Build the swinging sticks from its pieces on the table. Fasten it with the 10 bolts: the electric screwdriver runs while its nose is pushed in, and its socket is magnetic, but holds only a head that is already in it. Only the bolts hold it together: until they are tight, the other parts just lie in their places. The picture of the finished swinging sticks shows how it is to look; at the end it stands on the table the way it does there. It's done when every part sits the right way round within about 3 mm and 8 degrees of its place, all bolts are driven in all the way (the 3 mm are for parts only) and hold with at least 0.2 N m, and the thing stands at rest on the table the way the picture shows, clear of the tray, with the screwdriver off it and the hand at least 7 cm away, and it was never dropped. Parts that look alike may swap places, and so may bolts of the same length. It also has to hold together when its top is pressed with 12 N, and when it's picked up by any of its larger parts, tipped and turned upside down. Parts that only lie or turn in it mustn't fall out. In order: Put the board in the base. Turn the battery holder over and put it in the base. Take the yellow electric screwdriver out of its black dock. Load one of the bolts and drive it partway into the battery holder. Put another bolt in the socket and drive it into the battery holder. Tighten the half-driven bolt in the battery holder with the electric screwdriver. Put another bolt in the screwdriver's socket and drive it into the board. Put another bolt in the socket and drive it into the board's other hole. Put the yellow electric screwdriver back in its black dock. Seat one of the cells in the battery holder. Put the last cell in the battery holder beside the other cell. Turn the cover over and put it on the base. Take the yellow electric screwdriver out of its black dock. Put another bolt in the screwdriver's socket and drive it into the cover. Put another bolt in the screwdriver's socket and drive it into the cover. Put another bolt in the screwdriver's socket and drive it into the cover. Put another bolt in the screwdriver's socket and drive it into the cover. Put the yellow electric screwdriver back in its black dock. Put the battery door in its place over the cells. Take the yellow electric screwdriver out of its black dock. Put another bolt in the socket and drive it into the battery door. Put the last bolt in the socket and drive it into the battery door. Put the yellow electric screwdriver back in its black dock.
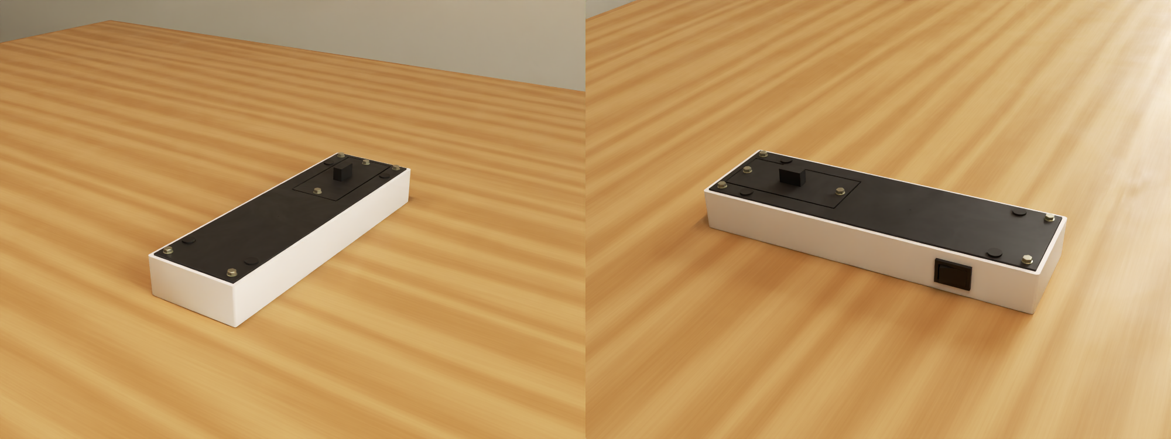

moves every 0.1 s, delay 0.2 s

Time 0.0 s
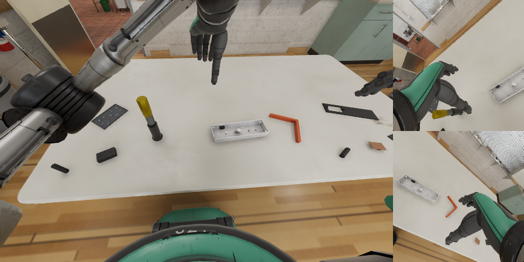C554 R600547304500600500492500600096t515488623i521606624m504606625r487607622l472604602e607497196 L510547343500600500507500400096t515512623i521394624m504394625r487393622l472396602e440540300 E496546

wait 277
E501500
E514502
E541506
E575511
E605515
E620517
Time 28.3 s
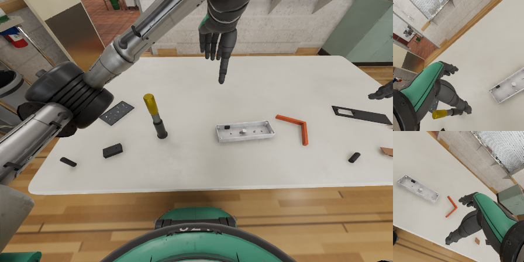C555 R602548296500600500497500600096t515488623i521606624m504606625r487607622l472604602e605499188 L514548339500600500503500400096t515512623i521394624m504394625r487393622l472396602e442542300 E500547

E615517
E591513
E556508
hold
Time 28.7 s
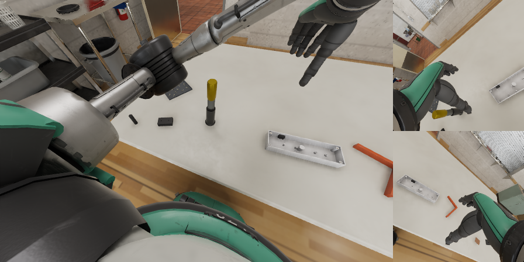C558 R623547245500600500540500592096t515488623i521606624m504606625r487607622l472604602e579497146 L562547321500600500460500408096t515512623i521394624m504394625r487393622l472396602e479540316 E524550

hold
hold
hold
hold
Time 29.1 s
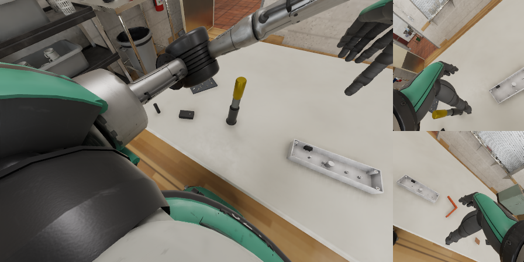C559 R625545225500600500556500583096t515488623i521606624m504606625r487607622l472604602e563496136 L579545312500600500444500417096t515512623i521394624m504394625r487393622l472396602e497539322 E535552

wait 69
E497500
E480500
E452500
E417500
E384500
E359500
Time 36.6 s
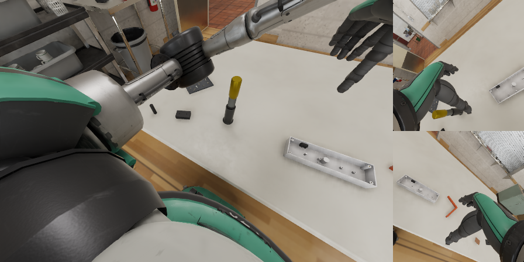C559 R625545229500600500554500584096t515488623i521606624m504606625r487607622l472604602e566496138 L576545314500600500446500416096t515512623i521394624m504394625r487393622l472396602e494539322 E531552

E345500
E343500
E354500
E376500
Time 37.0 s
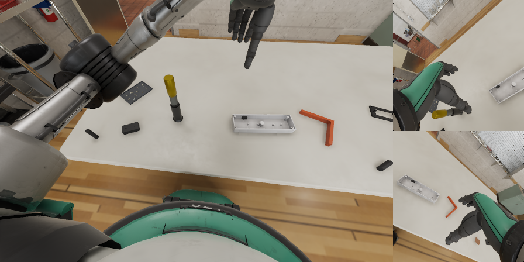C561 R612547279500600500512500599096t515488623i521606624m504606625r487607622l472604602e597497172 L531546335500600500487500401096t515512623i521394624m504394625r487393622l472396602e454540307 E502552

E408501
E445501
hold
hold
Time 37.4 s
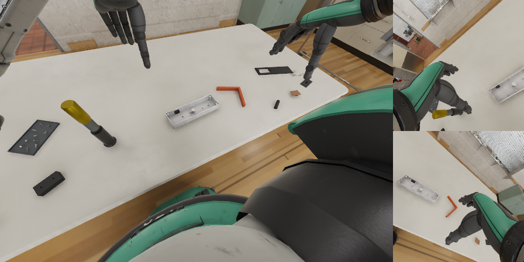C559 R567547332500600500455500589096t515488623i521606624m504606625r487607622l472604602e615497235 L469546334500600500545500411096t515512623i521394624m504394625r487393622l472396602e420540267 E470552

hold
hold
hold
hold
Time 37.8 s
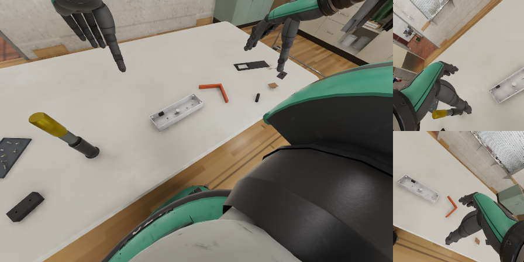C558 R552549347500600500443500582096t515488623i521606624m504606625r487607622l472604602e613499258 L455549336500600500557500418096t515512623i521394624m504394625r487393622l472396602e416542263 E465552

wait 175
Rm500499500
Ri498500500m500485500r500492501l500499501
Ri496500500m500453485r500462496l502480507
Ri495500500m501445465r502437471l505448498
Rm502459453r502447450l507438471
Ri498500500m502483464r502474452l505459452
Rm501495483r501496473l502487463
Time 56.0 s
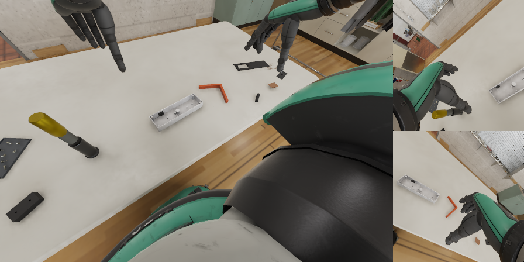C558 R552549347500600500443500582081t515488623i517606624m504561610r487566616l474580609e613499258 L455549336500600500557500418096t515512623i521394624m504394625r487393622l472396602e416542263 E465552

Rl500500483
hold
Rm500500499r500500499l500501497
Rr500500499l501500498
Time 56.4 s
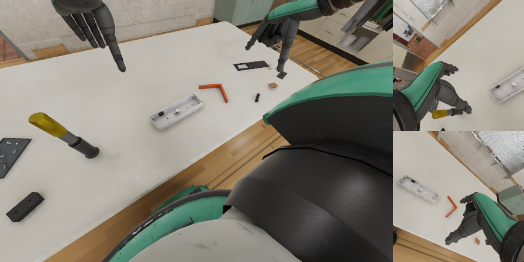C558 R552549347500600500443500582072t515488623i516605624m506544575r490540568l478539563e613499258 L455549336500600500557500418096t515512623i521394624m504394625r487393622l472396602e416542263 E465552

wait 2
R500503501500498500500e503506503
R499507502500495500500t500501500e507513507
R498513503500491501500t500508502i500493502m500500499r500500499l500501499e511522512
R498518504501488501500t500518504i500482504m500500497r500500497l500500498e512525515
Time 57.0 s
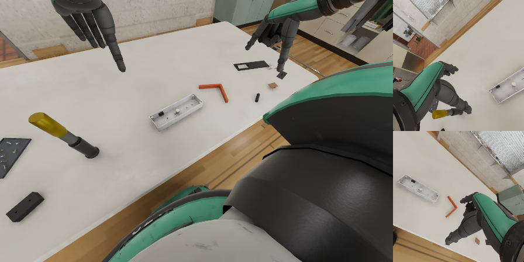C558 R552549347500600500442500582072t515488623i515605624m506544574r490540566l479539560e614500258 L455549336500600500557500418096t515512623i521394624m504394625r487393622l472396602e416542263 E465552

R497523505501485501500t500502501i500497501m500500499r500500499l500500499
R497526506500483500500t500499500i500501500m500500501r500500501l500500501
R496528506500482500500t500501500i500499500r500500501l500500501
R496527507501482501500t500513502i500486502m500500498r500501498l500501498
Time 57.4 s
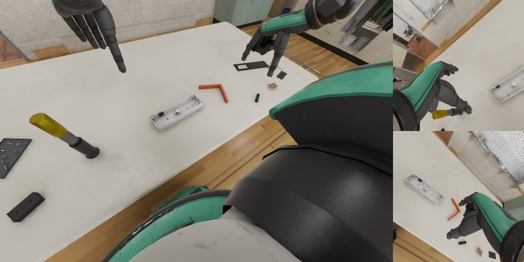C558 R551555349499600500432499574055t515499626i515594627m506544572r490540564l479539558e618509264 L455549336500600500557500418096t515512623i521394624m504394625r487393622l472396602e416542263 E465552

R497527506501482501500t501526502i501474502m500500497r500500497
R497527506500482501500t501524500i501477500m500500497r500500497l501501497
R497527505500482501500t501525498i501476498m500500497r500500497l501501498
R497527506501483501500t499489497i499511497m500499500r500500499l501500500
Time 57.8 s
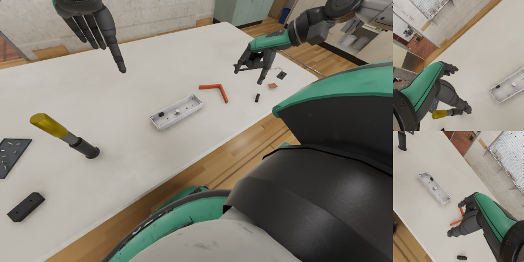C558 R550568352497600500414498552041t515508627i516584628m506544572r490541564l478540557e620515272 L455549336500600500557500418096t515512623i521394624m504394625r487393622l472396602e416543263 E465552

R497526506501483501500t499484498m500500502r500501503l500500502
R497526506501482501500t499478499i499523499
R497526506500482501500t500489499m500500504r500500502
R497527506500482500500t500500499i500500499m500500503r500500502l500500501
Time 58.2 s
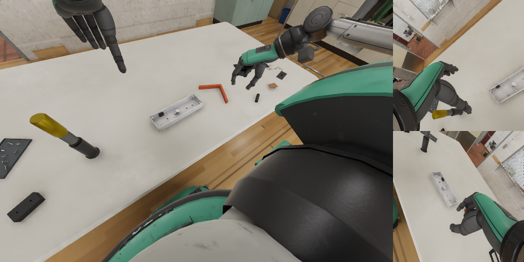C558 R548579354496600500404496529032t515514625i516579626m506543571r490540562l479540556e619520280 L455549336500600500557500418096t515512623i521394624m504394625r487393622l472396602e416543263 E465552

R497526506501482500500t500500499i500499500r500499501
R497526506501482501500l500499501
R497526506501483501500
R497526506500483501500
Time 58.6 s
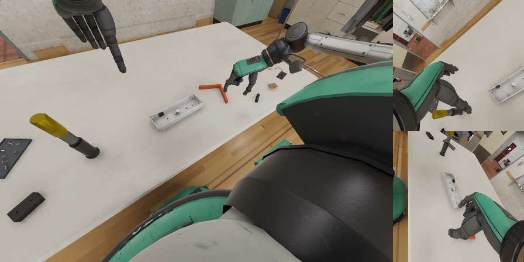C558 R544589351495600499400495502043t515507624i515587625m506543574r490541566l479540558e615523287 L452548329500600500558500419096t515512623i521394624m504394625r487393622l472396602e415541255 E465552

R497523505500484501500l500500501
R497519504500487501500
R498513503501491500500
R499508501501495500500 L500499499
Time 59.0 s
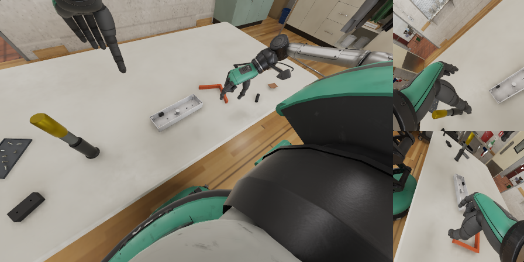C558 R543599354494600498403493478046t515505624i515588626m506543574r490540566l478539559e611527297 L452548329500600500558500419096t515512623i521394624m504394625r487393622l472396602e415541255 E465552

hold
R500501500500499500500
hold
hold
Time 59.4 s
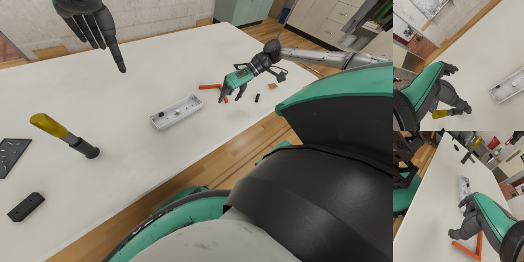C558 R545604359493600498404493472046t515505624i515588626m506543574r490540566l478539560e611530304 L455549336500600500557500418096t515512623i521394624m504394625r487393622l472396602e416543263 E465552

hold
hold
B500497500
B500492500
B500485500
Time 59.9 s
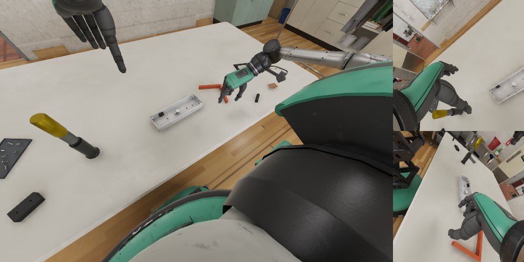C558 R545604360493600498405493471046t515505624i515588626m506543574r490540566l478539560e611530304 L455549336500600500557500418096t515512623i521394624m504394625r487393622l472396602e416543263 E465552

B500478500
B500471500
B500465500
B500459500
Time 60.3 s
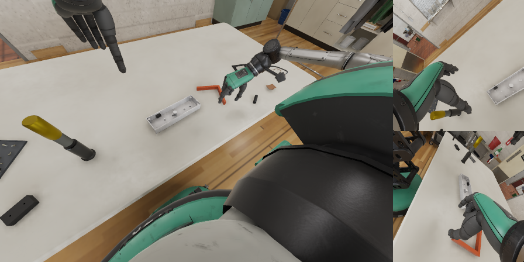C557 R544601360494600498405493471046t515505624i515588626m506543574r490540566l478539560e610527305 L454546336500600500557500418096t515512623i521394624m504394625r487393622l472396602e415539263 E465552

B500453500
B500449500
B500446500
B500443500
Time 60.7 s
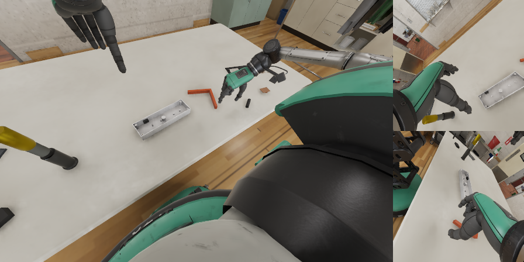C558 R545604358494600498404493471046t515505624i515588626m506543574r490540566l478539560e610530303 L454549335500600500556500417096t515512623i521394624m504394625r487393622l472396602e415543262 E465552

B500440500
B500439499
B500439499
B500440500
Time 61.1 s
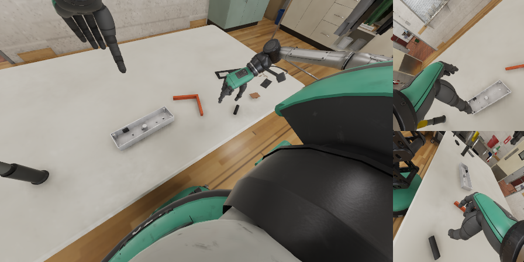C558 R546601360493600498405493471046t515505624i515588626m506543574r490540566l478539560e611527304 L455546336500600500557500417096t515512623i521394624m504394625r487393622l472396602e416540263 E465552

B500442500
B500444500
B501447500
B501451500
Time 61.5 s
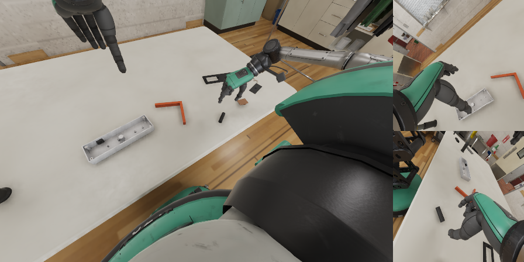C558 R547602356493600498405493471046t515505624i515588626m506543574r490540566l478539560e612528300 L456547332500600500557500418096t515512623i521394624m504394625r487393622l472396602e417540258 E465552

B500457500
B500462500
B500468500
B500475500
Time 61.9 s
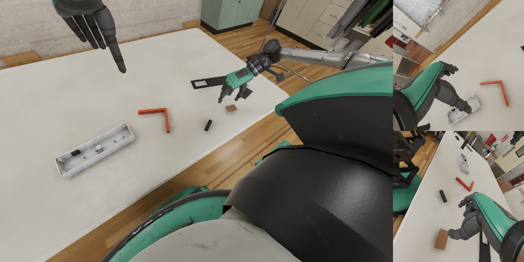C560 R546603354493600498404493472046t515505624i515588626m506543574r490540566l478539560e611529297 L456548331500600500556500417096t515512623i521394624m504394625r487393622l472396602e416541258 E465552

B500482500
B500489500
hold
hold
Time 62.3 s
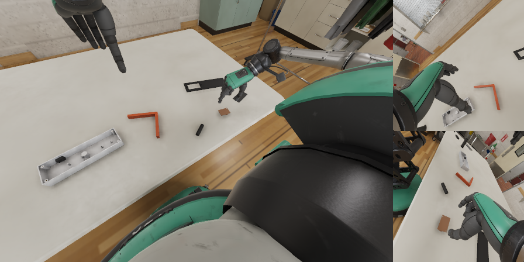C559 R548605355493600498405493469046t515505624i515588626m506543574r490540566l478539560e614530300 L458549329500600500558500419096t515512623i521394624m504394625r487393622l472396602e420543255 E465552

hold
hold
hold
hold
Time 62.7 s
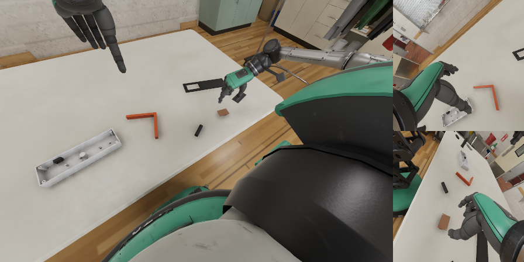C558 R548604354493600498405493469046t515505624i515588626m506543574r490540566l478539560e614530300 L458549329500600500558500419096t515512623i521394624m504394625r487393622l472396602e420543255 E465552

hold
hold
hold
hold
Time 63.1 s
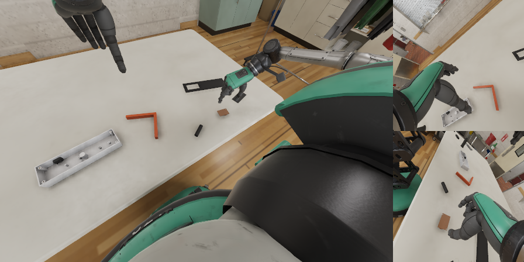C558 R545601354493600498405493471046t515505624i515588626m506543574r490540566l478539560e610527298 L455546330500600500557500418096t515512623i521394624m504394625r487393622l472396602e416540257 E465552

hold
hold
R500502500
R500506500
R500512499
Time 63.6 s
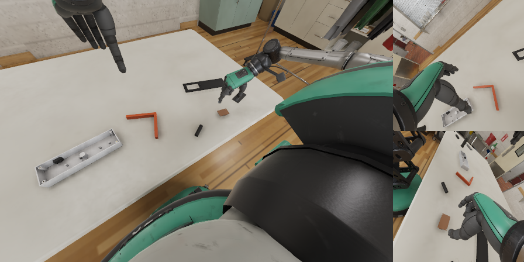C558 R548604354493600498405493469046t515505624i515588626m506543574r490540566l478539560e614530300 L458549329500600500558500419096t515512623i521394624m504394625r487393622l472396602e420543255 E465552

R500516500
R500518500
R500515500
R500510499
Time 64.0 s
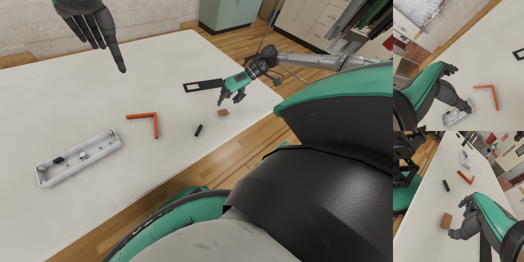C558 R548610354493600498405493469046t515505624i515588626m506543574r490540566l478539560e613531301 L458549329500600500558500419096t515512623i521394624m504394625r487393622l472396602e420543255 E465552

R500505499
hold
hold
R500499500
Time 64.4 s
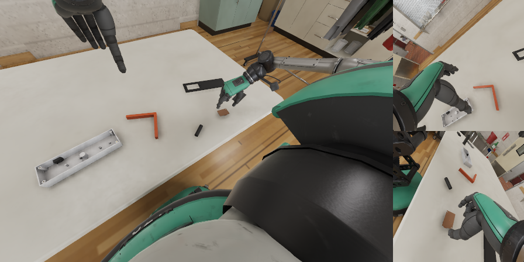C558 R548614354493600498405493469046t515505624i515588626m506543574r490540566l478539560e613532303 L458549329500600500558500419096t515512623i521394624m504394625r487393622l472396602e420543255 E465552

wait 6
R500501500
R500503500
R499507500
R499512500
R499515499
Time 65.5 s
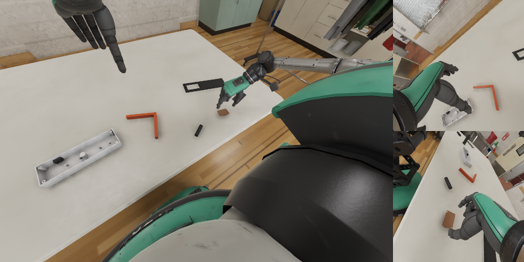C558 R548614354493600498405493469046t515505624i515588626m506543574r490540566l478539560e612532303 L458549329500600500558500419096t515512623i521394624m504394625r487393622l472396602e420543255 E465552

R499517499
R499516499
R499513500
R499509500
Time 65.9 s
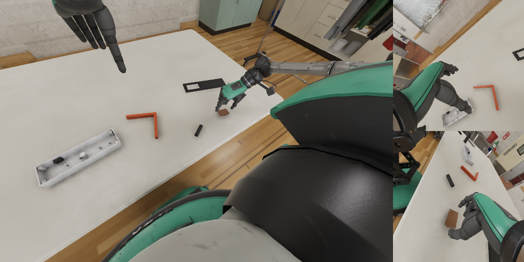C558 R547620354493600498405493469046t515505624i515588626m506543574r490540566l478539560e611533305 L458549329500600500558500419096t515512623i521394624m504394625r487393622l472396602e420543255 E465552

R499506500
hold
hold
hold
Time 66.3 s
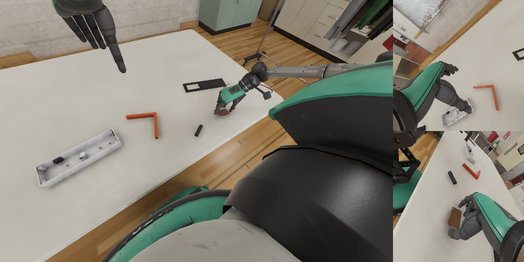C558 R547624354493600498405493469046t515505624i515588626m506543574r490540566l478539560e610534306 L458549329500600500558500419096t515512623i521394624m504394625r487393622l472396602e420543255 E465552

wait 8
R501500499500499499500
R501501499
hold
hold
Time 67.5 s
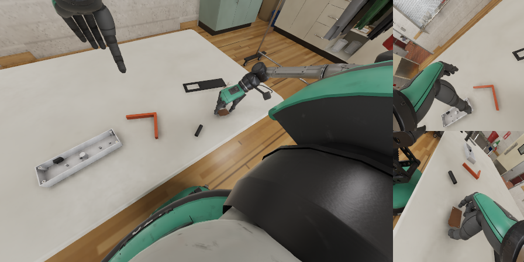C558 R547624354494600498405494469046t515505624i515588626m506543574r490540566l478539560e610534306 L458549329500600500558500419096t515512623i521394624m504394625r487393622l472396602e420543255 E465552

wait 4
Rt500505501i500498500
Rt500511501i500493500
Rt500513500i500490499
Rt500510500i500490500
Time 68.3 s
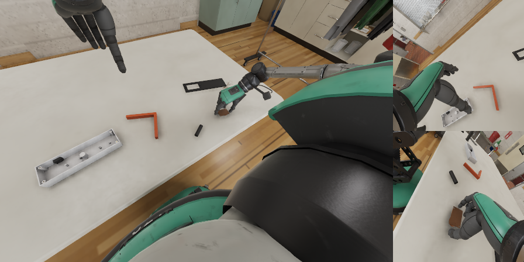C558 R547625354494600498405494468043t515508624i515587626m506543574r490540566l478539560e610534307 L458549329500600500558500419096t515512623i521394624m504394625r487393622l472396602e420543255 E465552

Rt500498500i500500499
Rt500499500i500499500m500500498r500500499l501500499
Rm500500497r500501498l501500498
Rt500503499i500496500m500500497r500500497l500500497
